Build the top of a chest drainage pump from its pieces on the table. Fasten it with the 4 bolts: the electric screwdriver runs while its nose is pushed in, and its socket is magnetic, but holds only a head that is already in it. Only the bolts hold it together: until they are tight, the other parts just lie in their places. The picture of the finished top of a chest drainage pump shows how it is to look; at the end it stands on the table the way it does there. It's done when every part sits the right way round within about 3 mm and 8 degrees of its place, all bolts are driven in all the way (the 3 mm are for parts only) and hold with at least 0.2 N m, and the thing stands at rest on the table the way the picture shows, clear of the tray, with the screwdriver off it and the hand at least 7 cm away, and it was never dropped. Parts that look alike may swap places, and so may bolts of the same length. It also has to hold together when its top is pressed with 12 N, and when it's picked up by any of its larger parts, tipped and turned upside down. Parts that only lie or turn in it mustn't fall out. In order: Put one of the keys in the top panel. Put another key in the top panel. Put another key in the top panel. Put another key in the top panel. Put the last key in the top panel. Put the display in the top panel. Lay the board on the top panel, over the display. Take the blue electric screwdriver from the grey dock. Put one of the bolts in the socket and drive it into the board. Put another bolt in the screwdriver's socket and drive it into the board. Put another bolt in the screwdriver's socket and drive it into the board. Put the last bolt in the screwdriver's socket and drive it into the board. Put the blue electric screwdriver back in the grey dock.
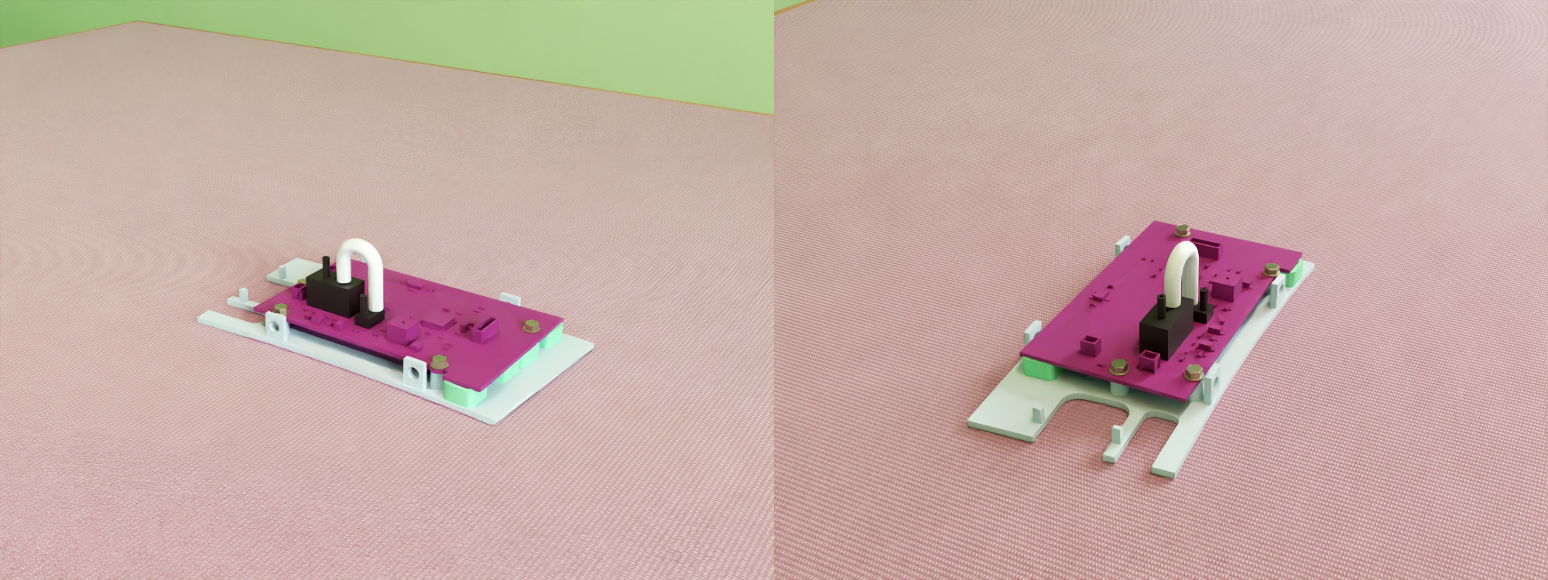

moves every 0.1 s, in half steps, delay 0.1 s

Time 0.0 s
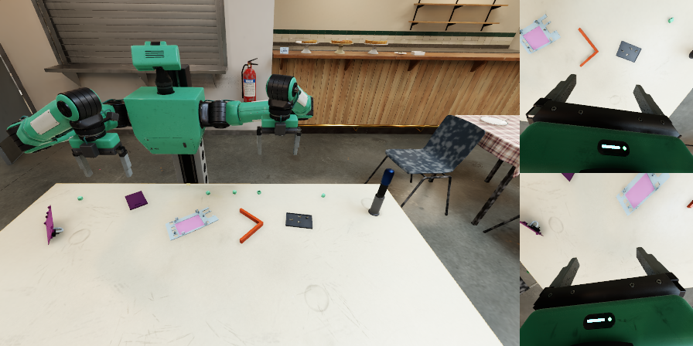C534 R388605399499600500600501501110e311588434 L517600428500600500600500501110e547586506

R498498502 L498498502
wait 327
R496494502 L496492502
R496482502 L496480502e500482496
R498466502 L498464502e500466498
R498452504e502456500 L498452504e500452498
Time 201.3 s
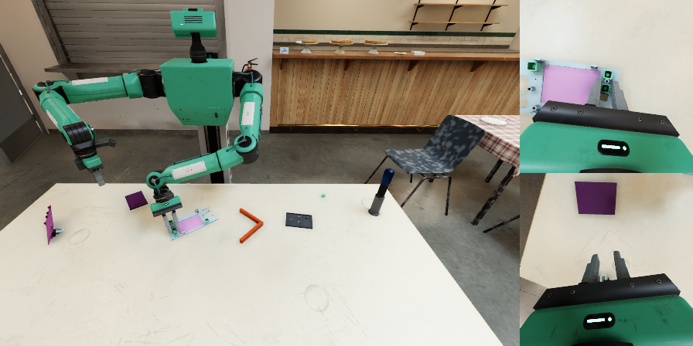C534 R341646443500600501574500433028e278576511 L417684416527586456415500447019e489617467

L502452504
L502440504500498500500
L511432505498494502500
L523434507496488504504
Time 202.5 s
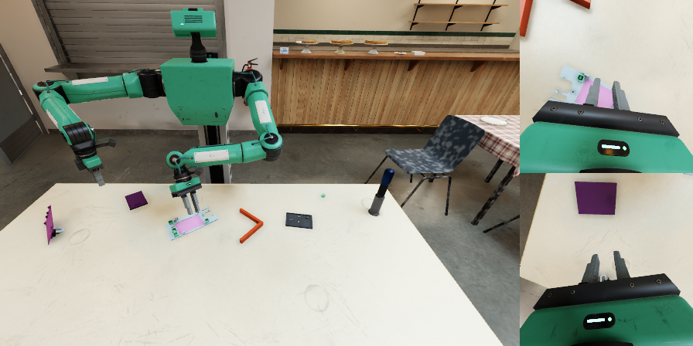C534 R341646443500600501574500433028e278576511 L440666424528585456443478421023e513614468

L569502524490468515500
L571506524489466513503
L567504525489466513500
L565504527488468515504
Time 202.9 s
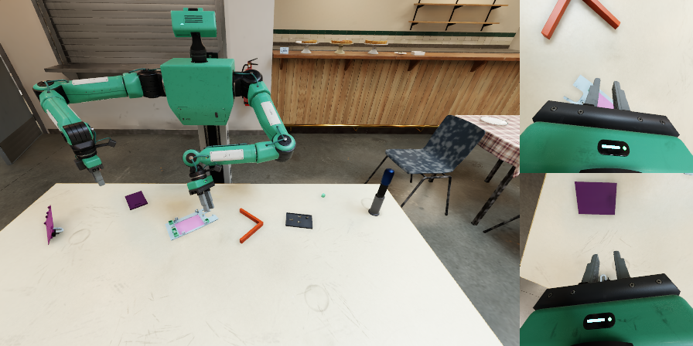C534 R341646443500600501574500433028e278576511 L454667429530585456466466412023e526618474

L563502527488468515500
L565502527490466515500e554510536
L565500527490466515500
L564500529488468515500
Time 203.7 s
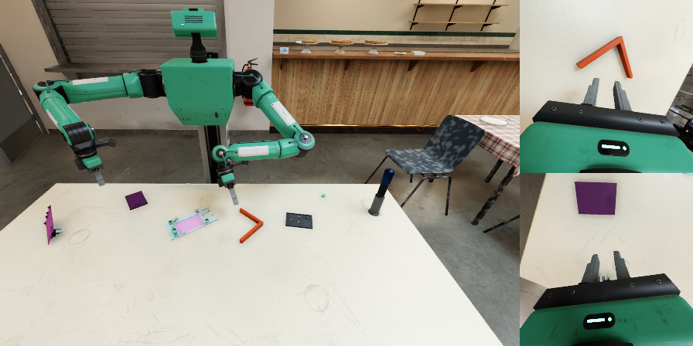C534 R341646443500600501574500433028e278576511 L480667439531584456518449416027e550623492

L569498524488468515500
L569500524488468515500
L567502527488468515500e550488553
L569504526488466515500
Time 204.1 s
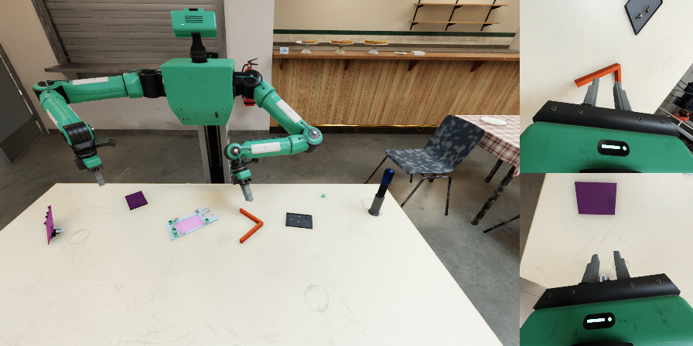C534 R341646443500600501574500433028e278576511 L494668444532584456542446427027e561623503

L567504527488468515500
L565504525487468513500
L565502527487468513500
L565498527488468515500
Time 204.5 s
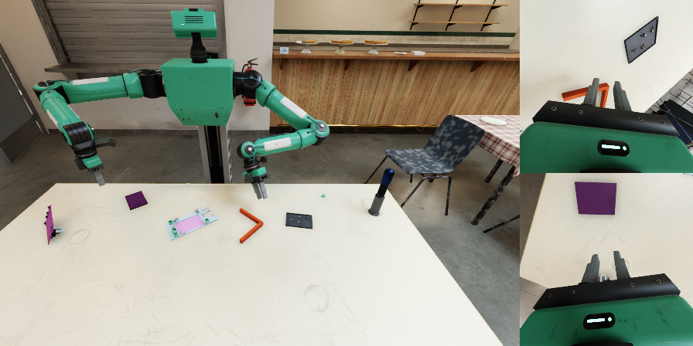C534 R341646443500600501574500433028e278576511 L508669449533584456563446445027e571620515

L567496527488468515500
L565500527488468515500
L565502525486468516500
R500498502 L567502523486468516500
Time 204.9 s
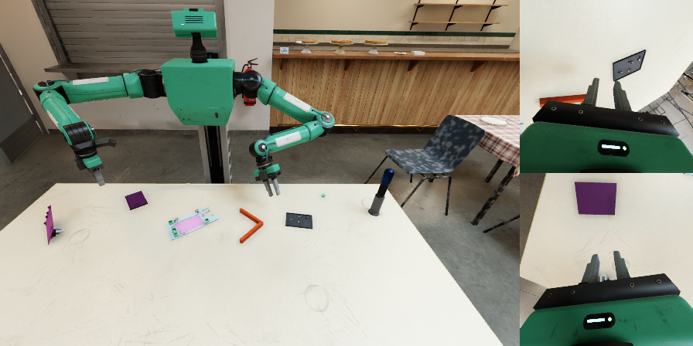C534 R341646443500600501574501433028e278576511 L521669454534583456580450466027e579614528

L567500525488468515500
L565500527488468515500
L565502525487468513500
L567504525485468514500
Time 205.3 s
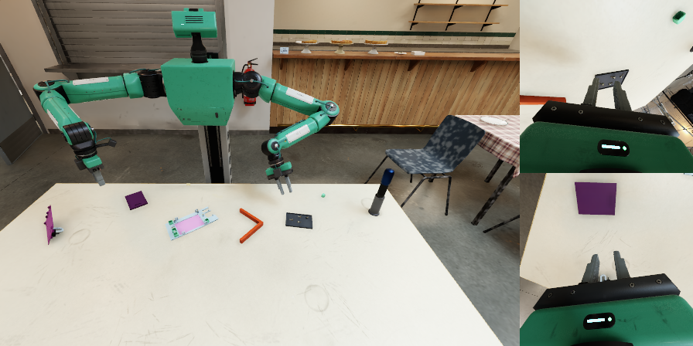C534 R341646443500600501574501433028e278576511 L535669459535583457590458491027e586604539

L569504526486468516500
L568502529488470515500
L568500529488470515500
L565500527486468516500
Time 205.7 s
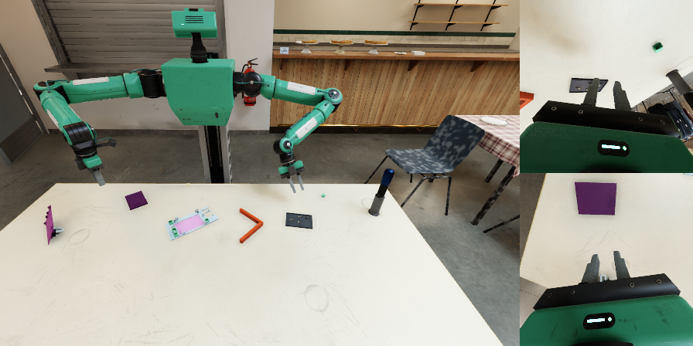C534 R342646444500600501574501433028e278576511 L550670464536583457593468516027e590591549

L563500525486468516500
L563500527486468516500
L563500527485468514500
L565502527487468513500
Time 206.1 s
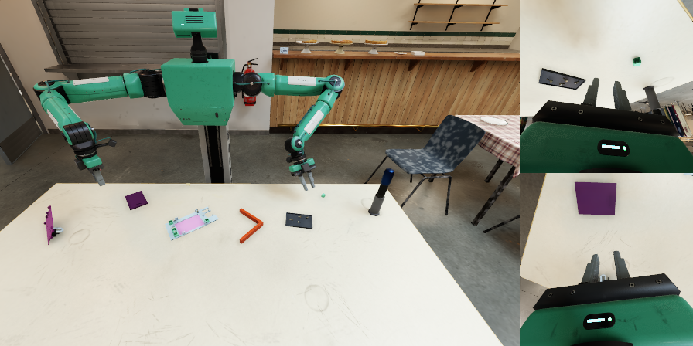C534 R342646443500600501574501433028e278576511 L563670470536582456590482540027e592577555

L563506523488470515500
L561508519488472515500
L548510517489476511500
L538512516491482507500
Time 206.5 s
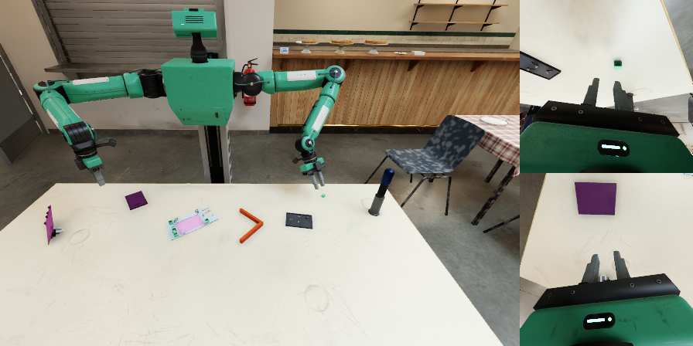C534 R342646443500600501574501433028e278576511 L575672473537582457581494558027e592567559

L521514512494490505500
L511512507
L502506504500498502500
hold
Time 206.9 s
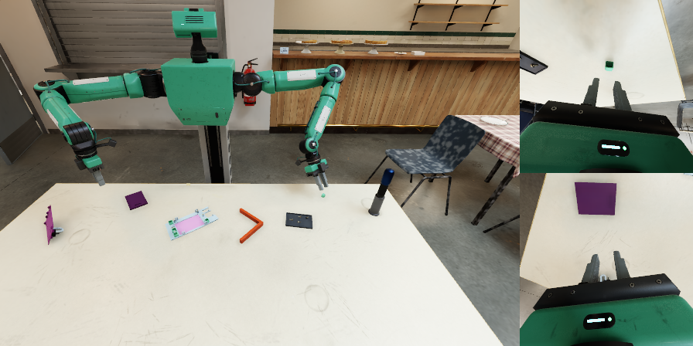C534 R342646443500600501574501433028e278576511 L581675475537582457576499565027e592566559

hold
hold
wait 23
L498502502
L498506502498498498500
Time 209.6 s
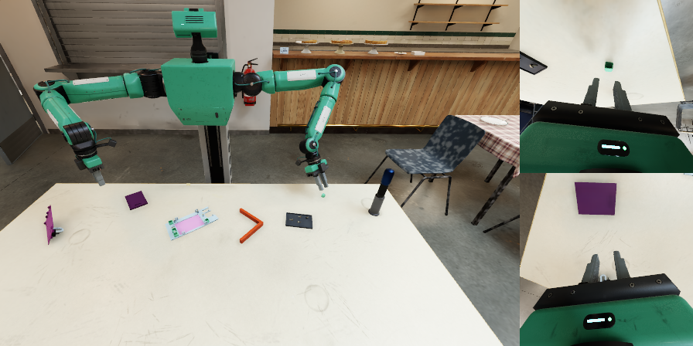C534 R342646443500600501574501433028e278576511 L581675475537582457576500565027e592566559

L498516502498494498500
L496526504500490500500
L496532504500488500500
L496532504500490500500
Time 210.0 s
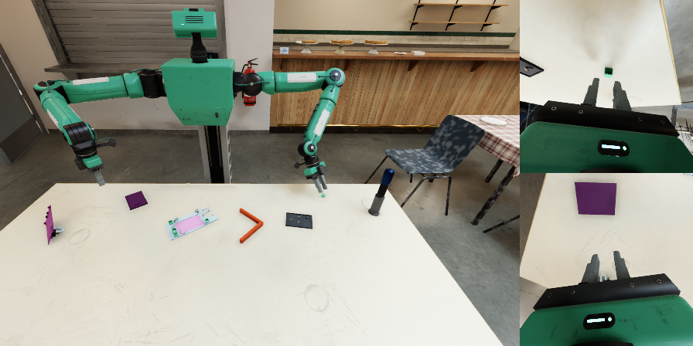C534 R342646443500600501574501433028e278576511 L580679476540582459573500569027e592570558

L498528504500494500500
L498522504500496500500
L498514504
L498510502
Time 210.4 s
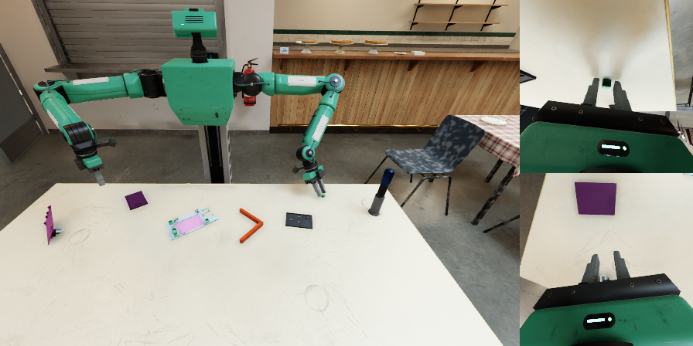C534 R342646443500600501574501433028e278576511 L580685476542582460569500572027e592576556

L498506502
hold
L500500502500500500472
hold
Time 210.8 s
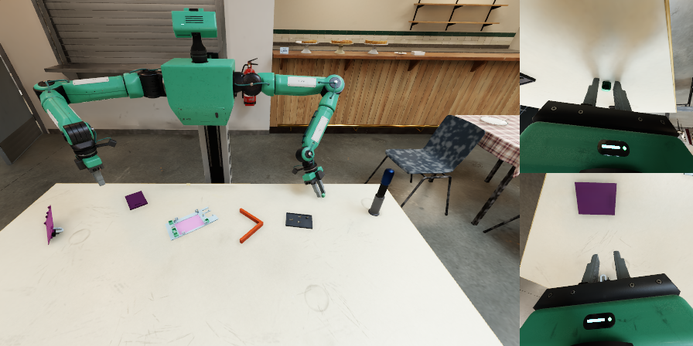C534 R341645444500600501574501433028e278576511 L580686476542582460569500572027e592577556

hold
hold
hold
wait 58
R500494502 L498490500
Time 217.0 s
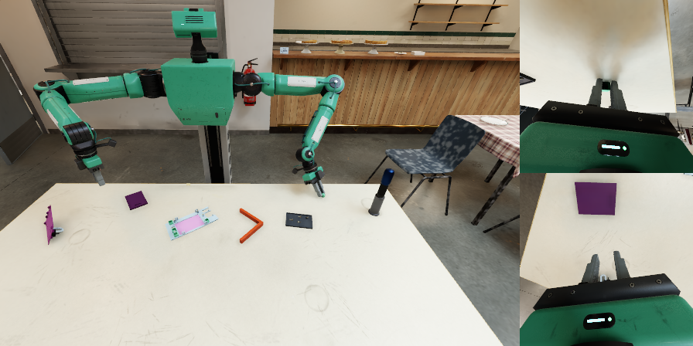C534 R341646443500600501574501433028e278576511 L580686476542582460569500572016e592577556

R498488500 L496480498
R494486501 L488468487502504498500
R490490501 L477462474503510494500
R488496501 L463466456507518491500
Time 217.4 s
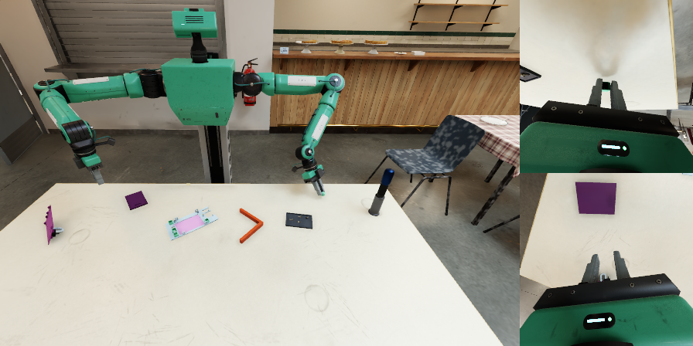C534 R341644443500600501574501432028e278576511 L578682474542582460571498571016e592576556

R486502500 L451474439509522489500
R486506502 L445486424510528485500
R488508501 L444492418510530483500e488584451
R492506503 L440496414510532483500
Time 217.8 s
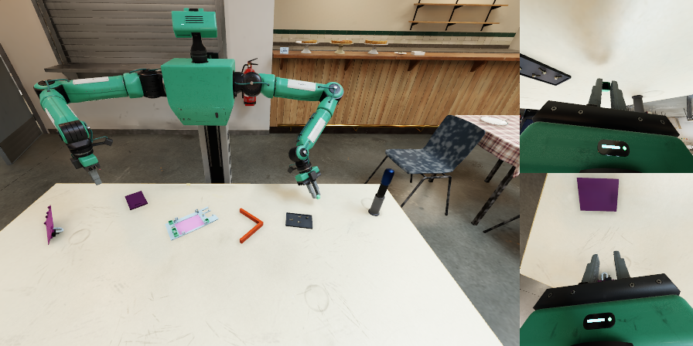C534 R338644443500600501574501433028e277576512 L568678461542581458581487557016e591585552

L436496417510532483500
R498498502 L435498419510532483500
R498498502 L437496419510530483500
L439496418510530481500
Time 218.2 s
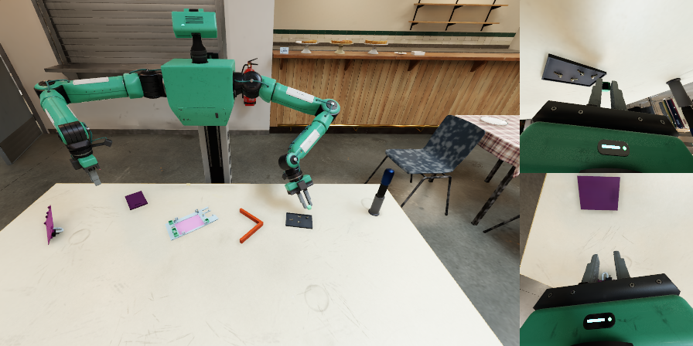C534 R338645443500600501574501433028e277577513 L555677443542579455589473535016e587602540

L436494417510530481500
L436494413512530481500e450544415
L436496411512530483500
L435496409510530481500
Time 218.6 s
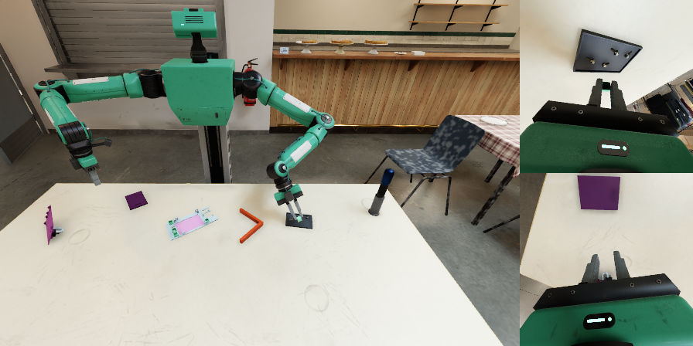C534 R338645443500600501574501433028e277576513 L542677425542577453590458513016e578614524

L436496415510530481500
L435494427510530481500
L435494437512530481500
L434498451512530481500e450504435
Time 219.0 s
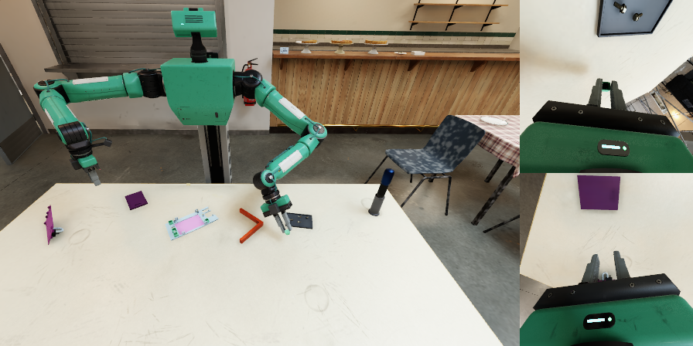C534 R337645443500600501574501433028e277576513 L528676408542575450584446490016e566619507

L431498459512530481500
L432500469512530479500
L433500475512530479500
L435500479510530479500
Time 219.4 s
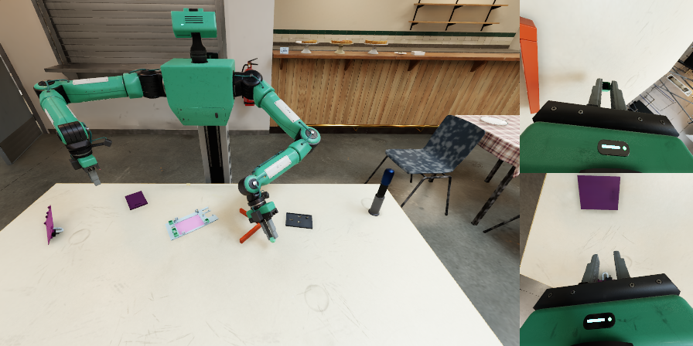C534 R337645443500600501574501433028e277576513 L514677400543574448570436467016e556620495

L435498479512528481500
L435498479512528479500
L433498481512528479500
L435498481512528479500e449490459
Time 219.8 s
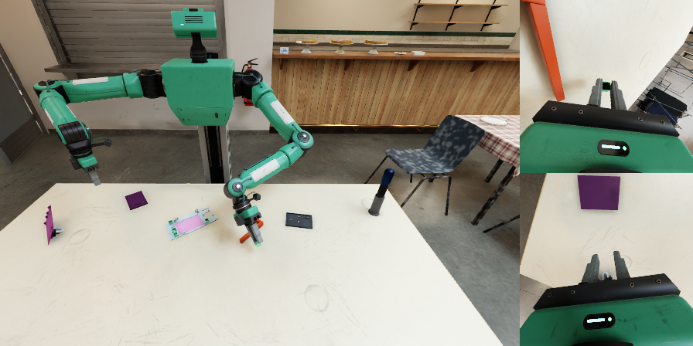C534 R337645443500600501574501433028e277576513 L502677395543572445554431451016e547620487

L437494477512528479500
L439496477512528479500
L437498481511528477500
L436494483511528477500
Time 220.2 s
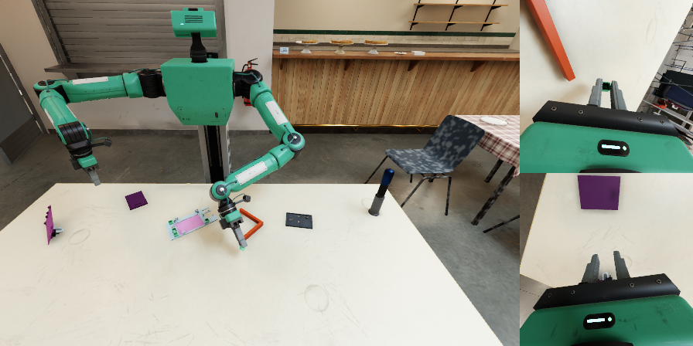C534 R337645443500600501574501433028e277576513 L487677390543570442527429435016e537619479

L434492485511528477500
L434494489511528477500
L431494494511528477500e442484468
L432494506511526477500
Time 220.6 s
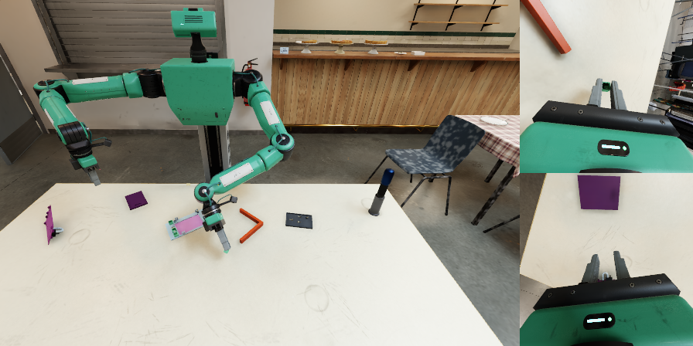C534 R337645443500600501574501433028e277576513 L473676387543567440501433426016e525617473

L432490518513526476500
L433492532513526476500
L434492540511526477500
L434496544511526475500
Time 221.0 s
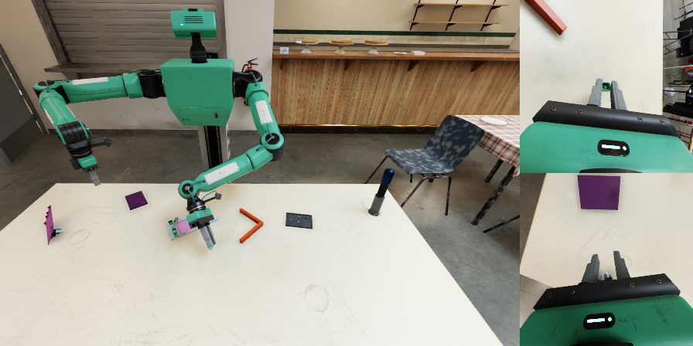C534 R337645443500600501574500433028e277576513 L458674391542565437475442422016e516614468

L437496545513526474500
L435498546513524474500
L433500546513524474500e444492488
L433500546513524474500
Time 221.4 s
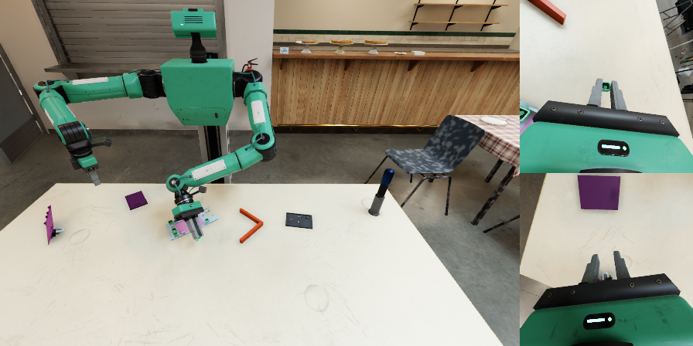C534 R337645443500600501574501433028e277576513 L445674400543563435452456425016e507613466

L437496545511524475500
L439496545511524475500
L437496545513524474500
L435496548513524474500
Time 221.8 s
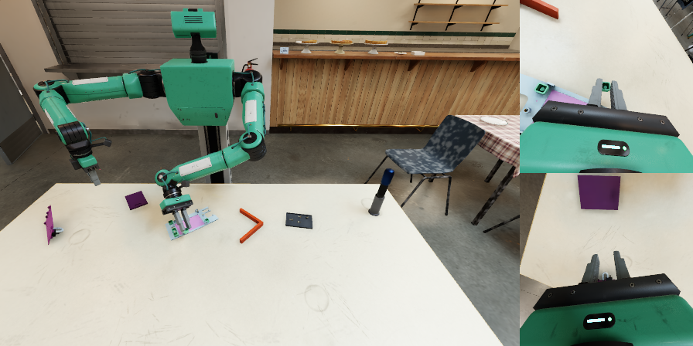C534 R337645443500600501574501433028e277576513 L431674409543561433432473432016e496612464

L439496547511524475500
L444502542511522475500
L452508536510518479500
L463518526506514485500
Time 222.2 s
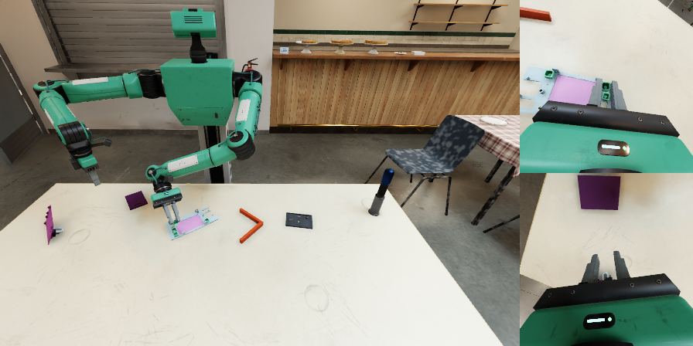C534 R337645443500600501574500433028e277576513 L418674418543559431418493443016e484611464

L476522519505510489500
L489522509
L496518504e485504506
L500510502
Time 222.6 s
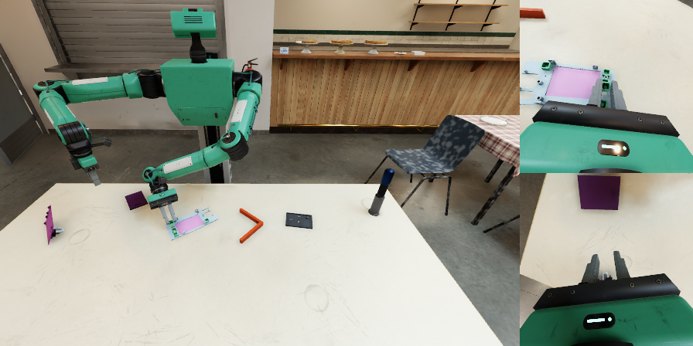C534 R337645443500600501574500433028e277576513 L413679421543558431415500448016e477613466

hold
hold
hold
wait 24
L502500502504500498500
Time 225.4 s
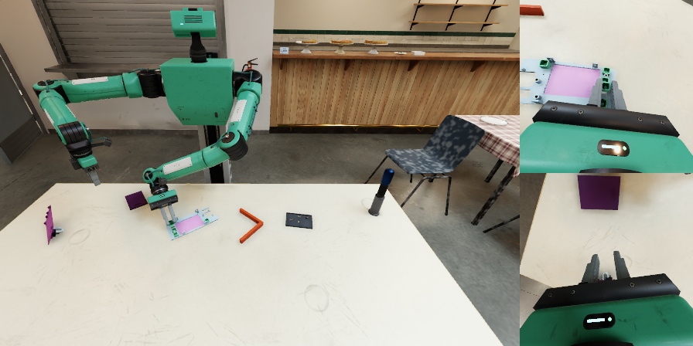C534 R337645443500600501574501433028e277576513 L413680421543558431415500448016e476612466

L500502502508500497500
L502506502514500496500
L504510502518500496500
L504510502520500496500
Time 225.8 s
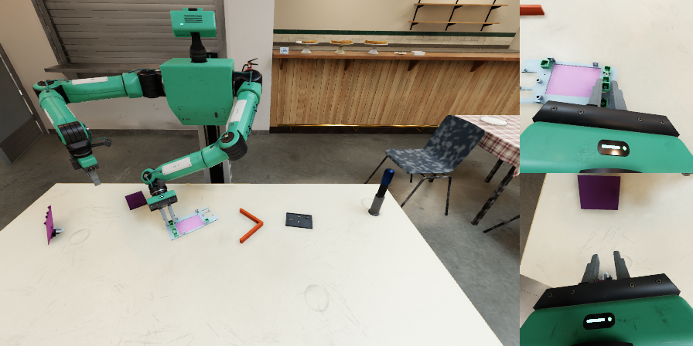C534 R337645443500600501574500433028e277576513 L413681421544562435415506448016e475613466

L502506502518500496500
L500504502512500499500
L502504500506500499500
L502502498
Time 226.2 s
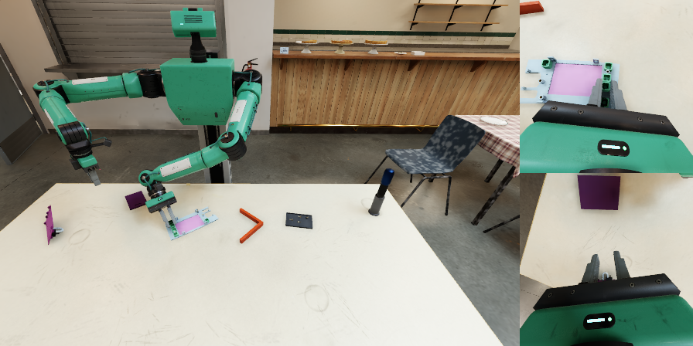C534 R337645443500600501574500433028e277576513 L413683421546567442415513449016e475613467

L502500498
L500500500498500500500
L502500498496500500500
L502498500488500503500
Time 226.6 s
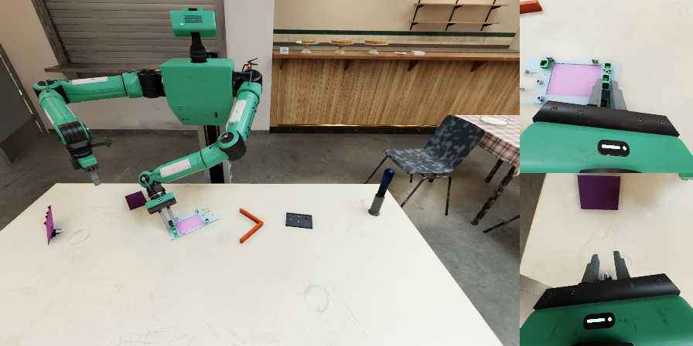C534 R337645443500600501574501433028e277576513 L413684420546567442415513449016e474613467

L502498500478500504500
L502500504476500505500
L501500506478500504500
L501500508486500504500
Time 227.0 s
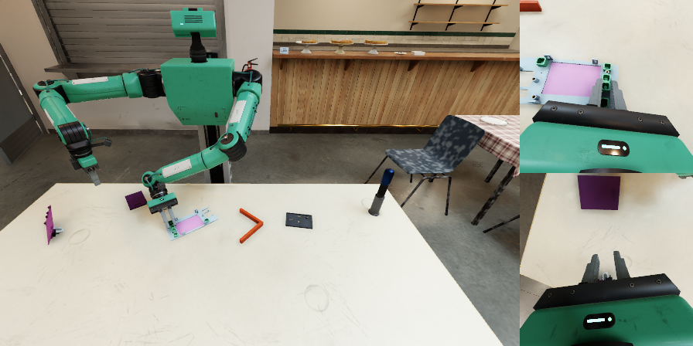C534 R337645443500600501574501433028e277576513 L413684420544560433415504447016e474614467

L501500508
hold
hold
hold
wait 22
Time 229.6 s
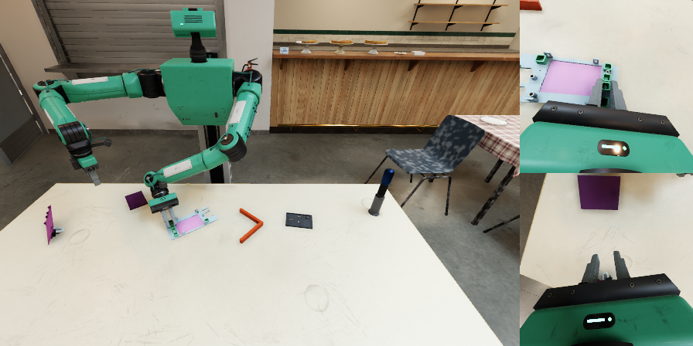C534 R337645443500600501574501433028e277576513 L413684421543557430415501447016e475615468

hold
hold
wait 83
L502498502498500500515
L502498502498500500504
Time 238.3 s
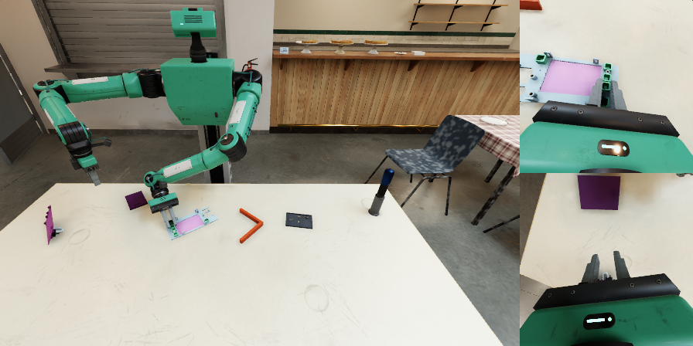C534 R337645443500600501574500433028e277576513 L413684421543557431415501447016e475615468

R502496502
R502488502 L502496502
R502478502498502500503 L502492504
R503472506498506500500 L502482504
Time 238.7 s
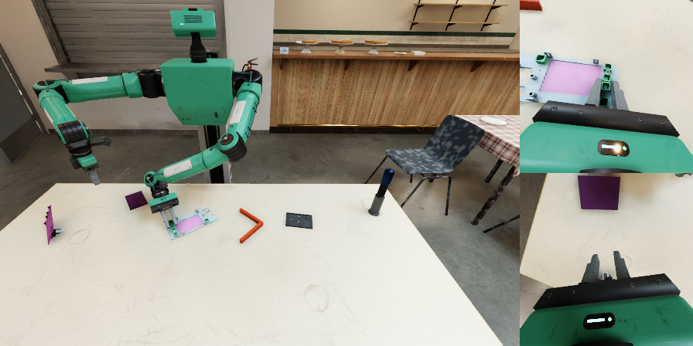C534 R337644443500600501574500432030e277576513 L413684421543557430415500447020e475615468

R505472509500512500515 L502470504
R511482511500520500500 L502454504502500502500
R515492512500528500515 L502444504504500504500
R518508516500532502500 L506444501509500505500
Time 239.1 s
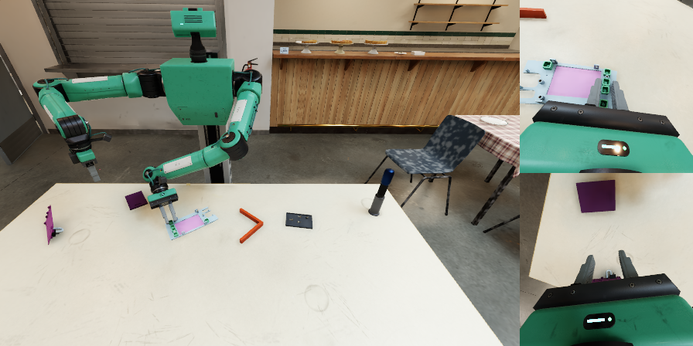C534 R339640445500600500566500425056e276575514 L413677422543558431415500448020e476612466

R518518518500536502515 L510450501513500507500
R520524518500538500500 L514464498519500512500
R520526516500538500514 L516478498524498515500e539482490
R520526516500538500500 L516486498526498517500
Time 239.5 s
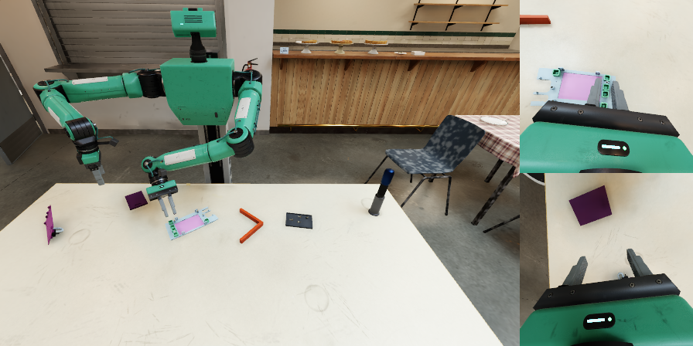C534 R342644448500600500544500410086e277576513 L415668422539568438415500448020e483607463

R518528516500538500500e503504492 L514488500528500519500
R518528518500538500500 L514488500530500519500
R518526518498538500500 L516488502530500519500
R518524520498538500500 L516488502528500519500
